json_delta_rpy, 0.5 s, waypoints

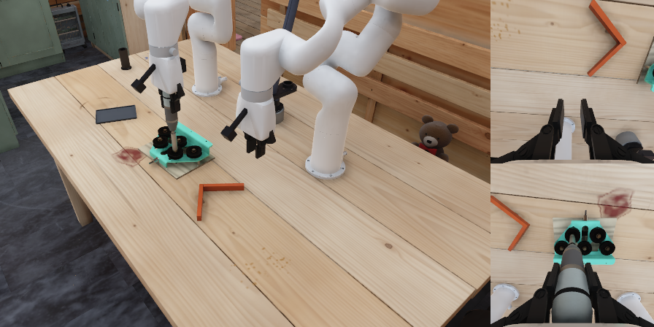R 411 18 223, 1 0 -100, 10 -100 0, 36. L 329 305 190, -1 0 -100, 9 -100 0, 24. Camera 890 962 810, -49 -61 -62, -78 62 0

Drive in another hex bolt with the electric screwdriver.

{"right": {"position": {"x": -0.3, "y": -1.5, "z": -7.8}, "rotation": {"roll": -0.2, "pitch": 0.2, "yaw": 0.0}, "grip": 0.00}}
